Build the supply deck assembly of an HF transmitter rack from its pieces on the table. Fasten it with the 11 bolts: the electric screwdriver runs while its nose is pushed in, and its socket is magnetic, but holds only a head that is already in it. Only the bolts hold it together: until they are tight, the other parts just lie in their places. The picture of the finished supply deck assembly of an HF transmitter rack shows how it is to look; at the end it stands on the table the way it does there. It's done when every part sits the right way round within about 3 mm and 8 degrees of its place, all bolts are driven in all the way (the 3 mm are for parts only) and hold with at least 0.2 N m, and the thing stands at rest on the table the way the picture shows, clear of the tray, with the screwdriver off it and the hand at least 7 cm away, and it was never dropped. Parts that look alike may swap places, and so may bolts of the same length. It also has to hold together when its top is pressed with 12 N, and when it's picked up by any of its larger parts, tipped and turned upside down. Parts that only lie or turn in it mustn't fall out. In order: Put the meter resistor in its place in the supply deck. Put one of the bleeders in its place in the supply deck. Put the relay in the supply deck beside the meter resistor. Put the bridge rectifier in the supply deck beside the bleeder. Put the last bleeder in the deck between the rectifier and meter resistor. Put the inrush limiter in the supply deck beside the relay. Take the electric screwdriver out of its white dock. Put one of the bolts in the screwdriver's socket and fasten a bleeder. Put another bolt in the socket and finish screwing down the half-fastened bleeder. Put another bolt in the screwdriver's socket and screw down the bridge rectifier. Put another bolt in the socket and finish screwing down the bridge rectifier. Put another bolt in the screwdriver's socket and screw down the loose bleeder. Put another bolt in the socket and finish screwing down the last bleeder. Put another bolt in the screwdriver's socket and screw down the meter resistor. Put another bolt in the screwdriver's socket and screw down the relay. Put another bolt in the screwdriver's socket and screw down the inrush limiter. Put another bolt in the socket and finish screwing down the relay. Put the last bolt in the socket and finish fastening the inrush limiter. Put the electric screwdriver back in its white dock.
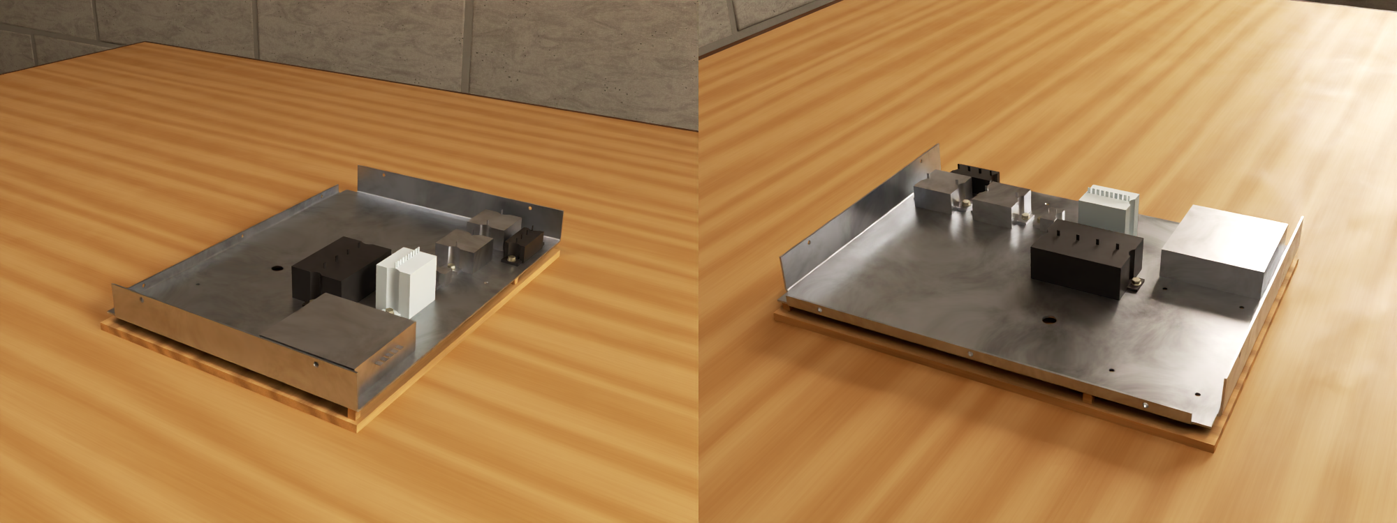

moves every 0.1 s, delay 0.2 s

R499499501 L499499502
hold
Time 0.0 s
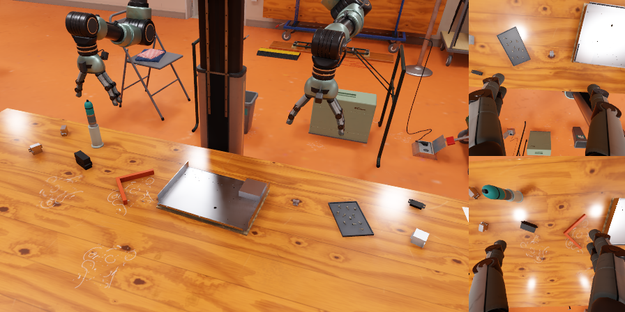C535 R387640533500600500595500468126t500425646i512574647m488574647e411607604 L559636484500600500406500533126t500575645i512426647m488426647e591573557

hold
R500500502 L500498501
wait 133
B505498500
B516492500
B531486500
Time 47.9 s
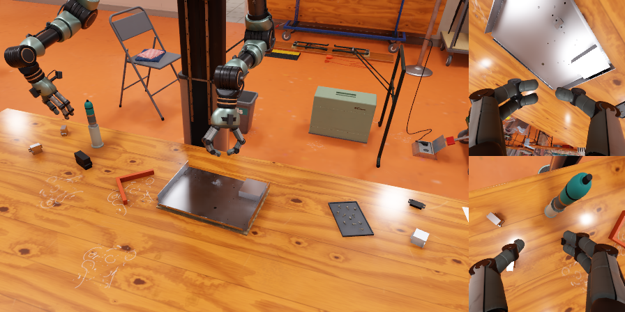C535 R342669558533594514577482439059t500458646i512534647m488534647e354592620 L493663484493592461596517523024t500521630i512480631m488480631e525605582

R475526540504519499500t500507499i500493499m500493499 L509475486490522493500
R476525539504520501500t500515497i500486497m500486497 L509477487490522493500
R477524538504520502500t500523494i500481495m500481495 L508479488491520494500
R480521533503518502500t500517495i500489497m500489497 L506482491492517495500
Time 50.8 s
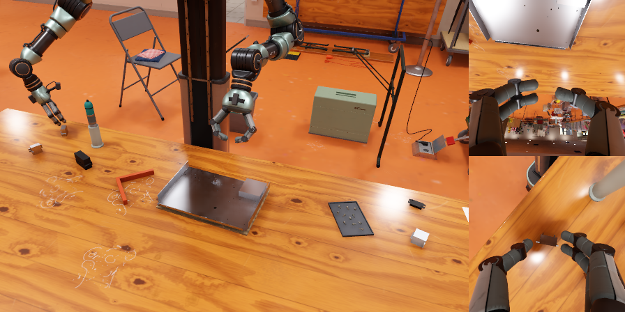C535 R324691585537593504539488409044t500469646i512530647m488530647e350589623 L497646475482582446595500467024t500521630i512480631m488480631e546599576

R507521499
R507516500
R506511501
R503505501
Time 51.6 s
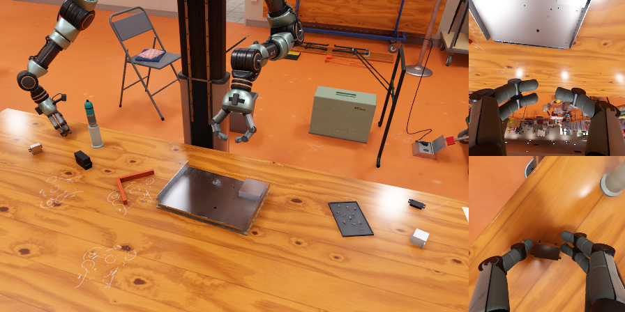C535 R328702585538592505538490408044t500469646i512530647m488530647e354594614 L497646474482582446595500467024t500521630i512480631m488480631e546599576

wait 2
Rt500502500i500499500m500499500
Rt500510500i500491500m500491500
Rt500513500i500488500m500488500
Rt500513500i500488500m500488500
Rt500502499i500499499m500499499
Rt500504498i500500499m500497499
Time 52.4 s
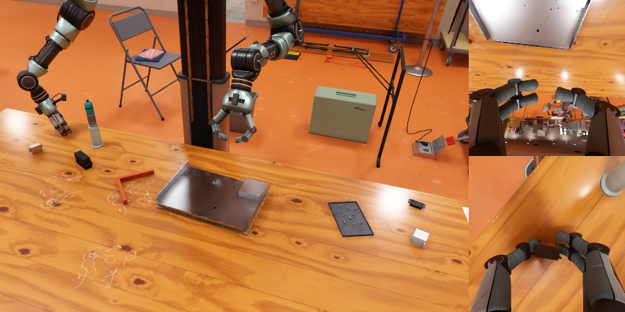C535 R328702585538593505538490408025t500479646i512520647m488522647e354594614 L497646475482582446595500467024t500521630i512480631m488480631e546599576

Rt500507496i500499498m500494497
Ri500497499
Rt500508498i500495499m500492498
Rm500491498
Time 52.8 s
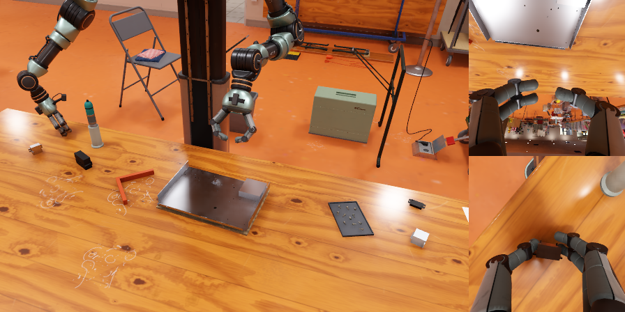C535 R328702585538593505538490408023t500481645i512518645m488523646e354594614 L497646475482582446595500467024t500521630i512480631m488480631e546599576

Ri500498500
Ri500499500m500490497
Ri500499500m500489497
hold
Rt500507498
Ri500499500
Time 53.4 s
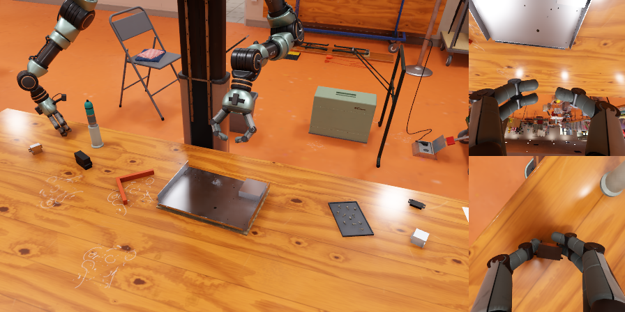C535 R328702585538593505538490408020t500481645i512514645m488523647e354594614 L497646475482582446595500467024t500521630i512480631m488480631e546599576

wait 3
Lt500501501i500499501m500499501
Lt500510509i500490509m500490509
Lt500526516i500471516m500471516
Lt500544515i500456514m500456514
Lt500540508i500461507m500461507
Lt500525501
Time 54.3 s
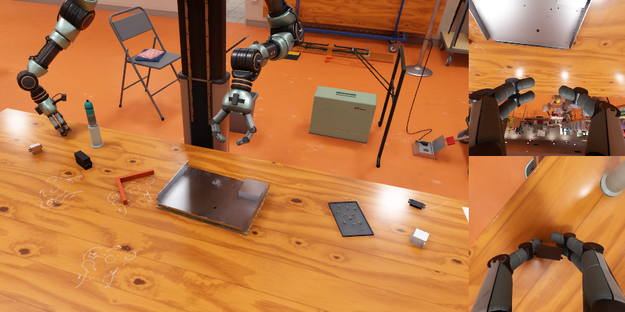C535 R328702585538593505538490408020t500481645i512514645m488523647e354594614 L497646475482582446595500467059t500538643i512462644m488461644e546599576

Lt500513497i500487498m500487498
Lt500506498
hold
hold
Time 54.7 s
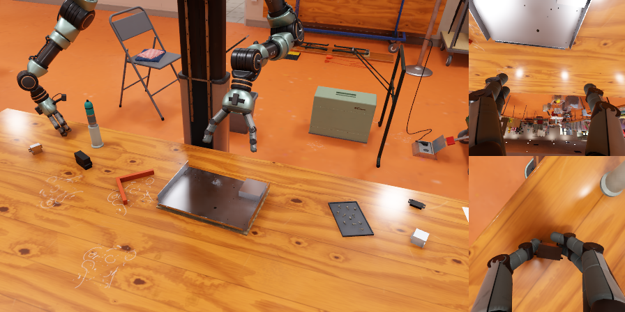C535 R328702585538593505538490408020t500481645i512514645m488523647e354594614 L497646475482582446595500467125t500571647i512430647m488429648e546599576

hold
hold
Rm500489497
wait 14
Rt500506498
hold
hold
R500494501 L499500501501498501500t500492500i500508500m500508500
R500484501 L495501500504493505500t500488500i500512500m500512500
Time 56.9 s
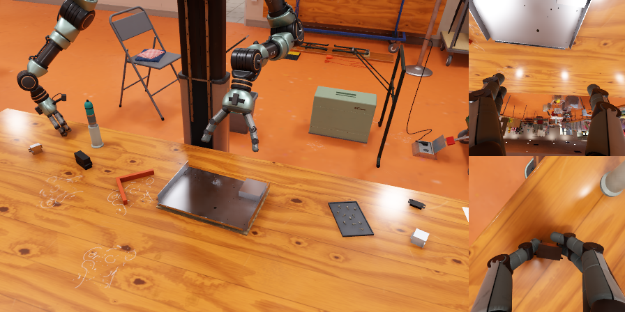C535 R328702585538593505538490408020t500481645i512514645m488523647e354594614 L497646474482582446595500467126t500575646i512426646m488426647e546599576

R500471501 L491502500507487509500t500489500i500512500m500511500
R500459501 L486503500511482513500t500492499i500511499m500510499
R502453498499501499500 L483504501513478515500t500493500i500511500m500511500
R506452493499503498500 L482503500514476516500t500494500i500512500m500511500
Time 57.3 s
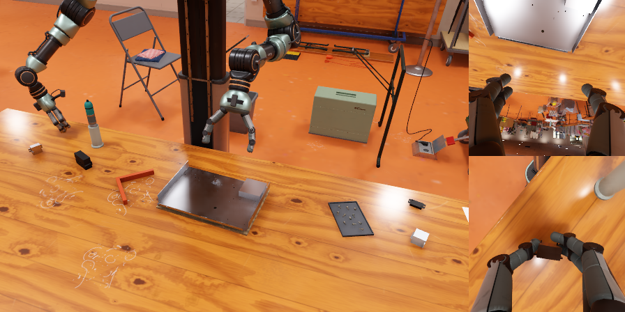C535 R327693585537593505538490408020t500481645i512514645m488523647e351588625 L494647474481584450598511481107t500563646i512439647m488438647e540602574

R512460483498507497500 L482504500515475516500t500494500i500512500m500512500
R520477469497512495500 L482505499516475516500t500493500i500512500m500511500
R526491460496515494500 L482505499516475516500t500492500i500512500m500512500
R529497456496515494500 L482505499516475515500t500492500i500512500m500512500
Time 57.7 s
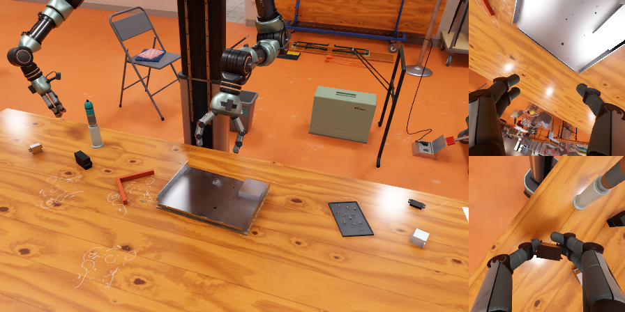C535 R331676580539592501531487406020t500481645i512514645m488523647e345579633 L486649475477589461592533521086t500555646i512453647m488452647e531606569

R529499458497512494500 L482505500517476514500t500491500i500505500m500511500
R531499458497511493500 L482504500518475514500t500491500i500505500m500505500
R532499458497509493500 L481504500518474514500t500491500i500504500m500504500
R533499458498508493500 L481505500518474514500t500490500i500503500m500502500
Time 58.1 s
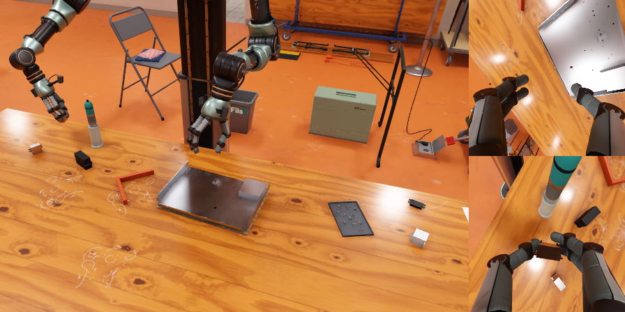C535 R343675561547588488510481402020t500481645i512514645m488523647e351587628 L478651474470591473569541560063t500545646i512464647m488465647e524608563

R533499459498507493500m500488497 L482505500518476513500t500495499i500505499m500506499
R534499459498506493500 L482504500519476512500t500486497i500512497m500512497
R533500460499505494500 L482504500520476511500t500482496i500515497m500515497
R534500460499505493500 L482505500521476511500t500500501i500497501m500496501
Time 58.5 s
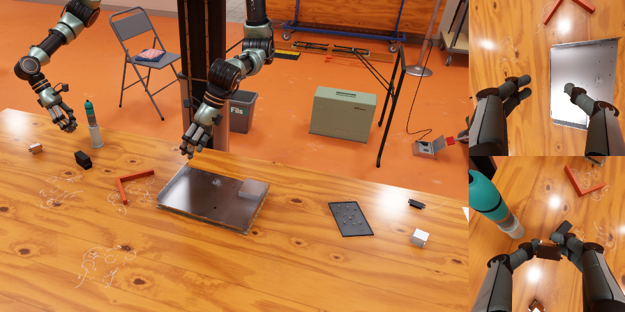C535 R355675544553582480498478403020t500481645i512514645m488522647e358595621 L470654474461591483538532587051t500536646i512468646m488468647e520608559

R534499462499504493500 L482505500521477510500t500507502i500491502
R535498462499503494500 L481505500522477509500
R536498462499503494500 L481505500523477509500
R535499463499502494500 L481505500524478509500
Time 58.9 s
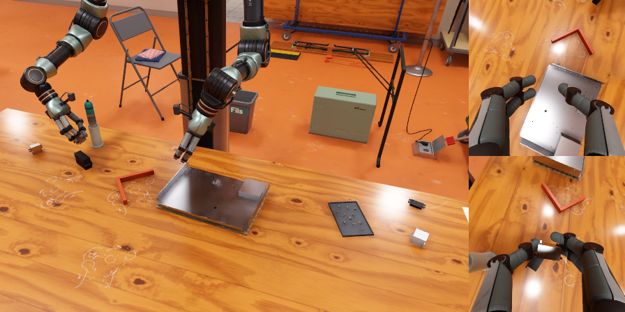C535 R371675525560576475488477403020t500481645i512514645m488522647e370603605 L461656474450587497496502600044t500531645i512470646m488471646e515608551

R536499464499501494500 L481505500524479508500
R538498464499501494500 L481505500525479507500
R538498465499501494500 L481505500526480506500
R540498466500500494500m500489496 L480505500526480505500
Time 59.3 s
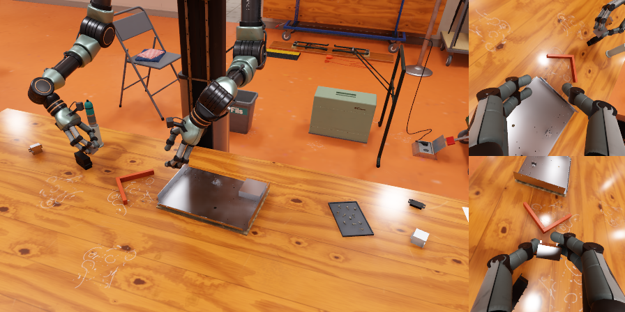C535 R384675510566570473484477404020t500481645i512514645m488522647e377606594 L453658474440580507470469590048t500533645i512468646m488468647e513607546

R540497467500500494500 L480506500527481505500
R539495469499499495500 L481506501527482505500
R539493470499499495500 L480506501527484504500
R538490471500499495500 L477507502527485503500
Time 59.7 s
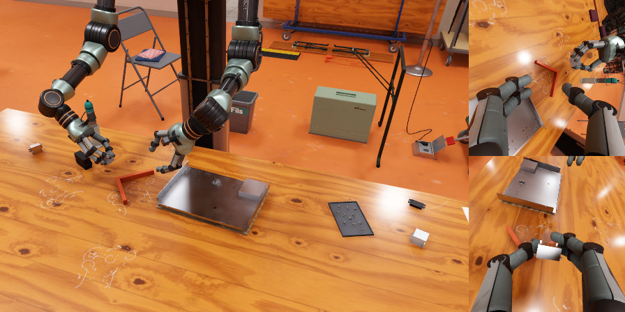C535 R401675495572564472481479404020t500481645i512514645m488522647e386605580 L444661474431570518451436559048t500533645i512468646m488468647e508605539

R532491477500499496500 L478508503521488502500
R524492482500499497500 L480510506511494501500
R516494489500499498500 L485509506504498500500
L492504504
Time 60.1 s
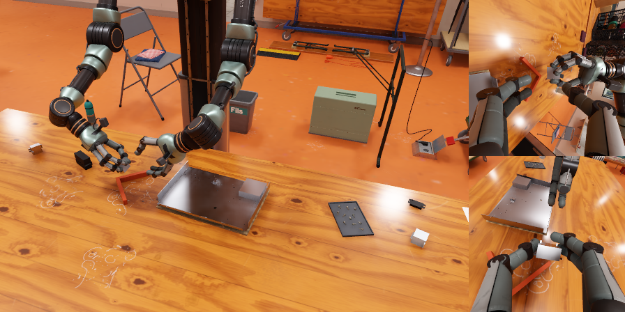C535 R417672483577558473482480404020t500481645i512514645m488522647e392601567 L435664475423558526446419520048t500533645i512468646m488468647e503602531

hold
L501499502499500500500
L501499501
hold
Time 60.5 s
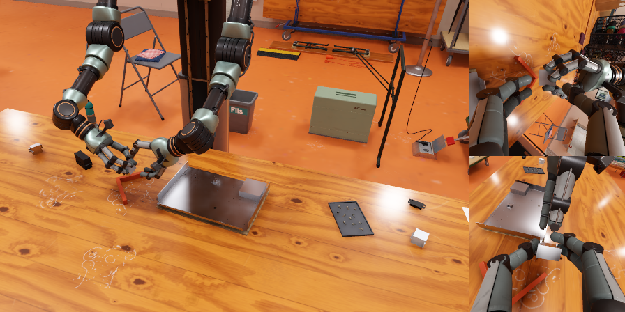C535 R421670480578557474482480404020t500481645i512514645m488522647e393599563 L430667476422557527445418516048t500533645i512468646m488468647e500601530

hold
hold
hold
hold
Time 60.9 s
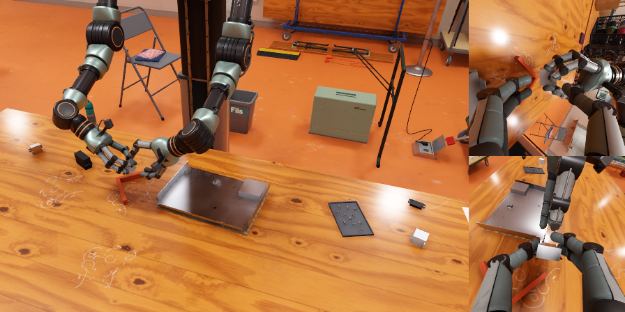C535 R421670480578557474482480404020t500481645i512514645m488522647e393599563 L430667476422557527445418516048t500533645i512468646m488468647e500601530

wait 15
L497500502
L489504503501500499500
L484507504
L484509505501500499500
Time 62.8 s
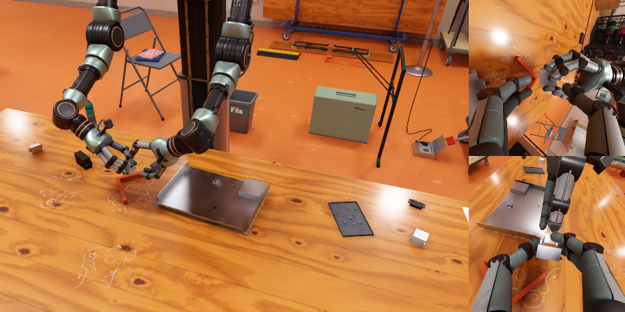C535 R421670480578557474482480404020t500481645i512514645m488522647e393599563 L428668477423557527445418516048t500533645i512468646m488468647e498600529

L487508506
L491505504
L495503503
hold
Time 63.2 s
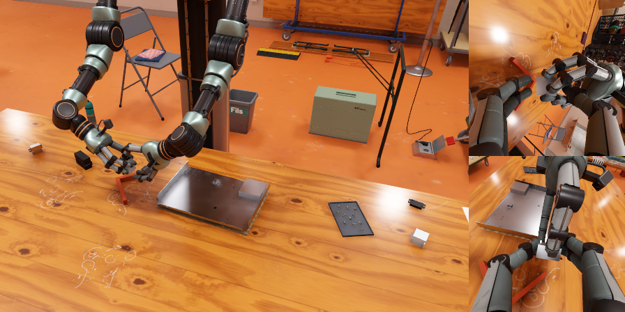C535 R421670480578557474482480404020t500481645i512514645m488522647e393599563 L423672478423558528444418515048t500533645i512468646m488468647e494598526

hold
L500499501
hold
hold
hold
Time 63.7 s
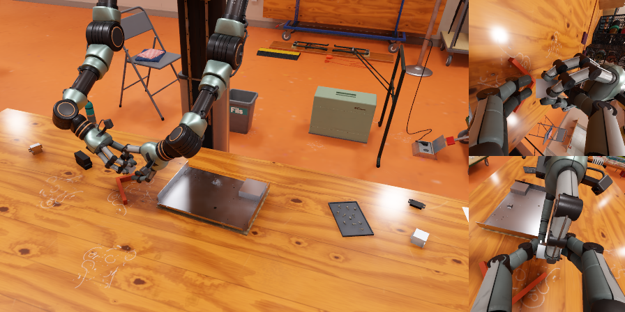C535 R421670480578557474482480404020t500481645i512514645m488522647e393599563 L422672479423558528444418515048t500533645i512468646m488468647e493598526

hold
L500498501
Lt500494500i500506500m500506500
L499498502t500488500i500512500m500512500
Lt500488500m500512500
Lt500490500i500511500m500511500
R501499501 L501498501t500499499i500501499m500502499
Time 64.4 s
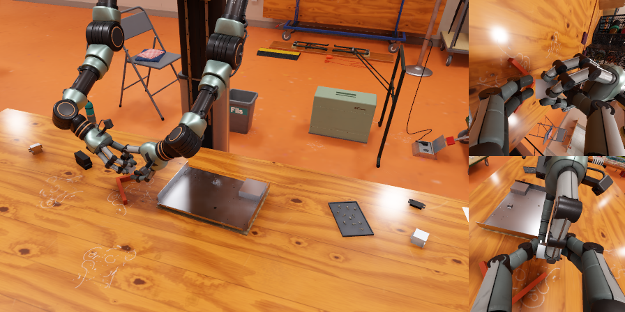C535 R421670480578557474482480404020t500481645i512514645m488522646e393599563 L422672479423558528444418515034t500525646i512475647m488475647e493598526

Lt500492496i500505498m500506497
Lt500486494i500509496m500510495
Lt500486494i500511496m500512495
Lt500485495i500513496m500514496
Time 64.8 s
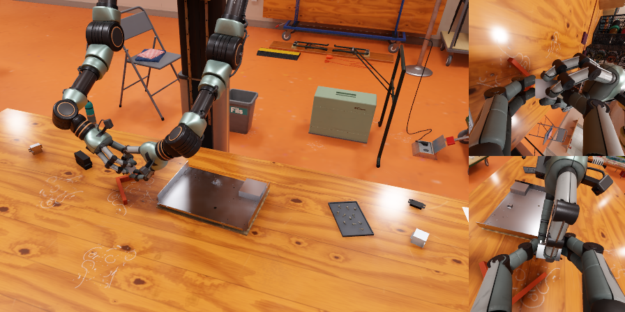C535 R421670480578557474482480404020t500481645i512514645m488522646e393599563 L422672479423558528444418515030t500523645i512476647m488476647e493598526

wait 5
Rt500505499m500490497
Rt500502499m500496499
Rt500499500m500501500
Rt500498500i500502500m500502500
R500499501t500497500i500504500m500503500
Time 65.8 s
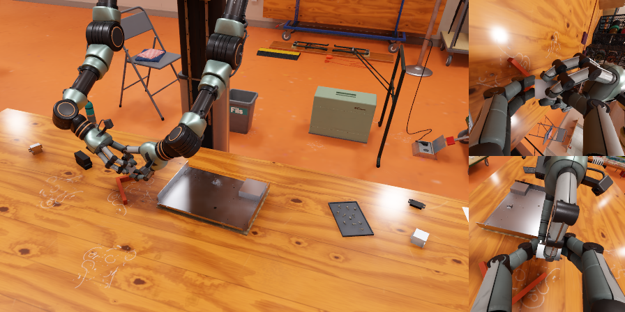C535 R421670480578557474482480404021t500480645i512514645m488522647e393599563 L422672479423558528444418515029t500522645i512477646m488477646e493598526

Rt500496500i500505500m500504500
Rt500488500i500513501m500510500
Rt500487500i500515502m500510500
Rt500491500m500505500
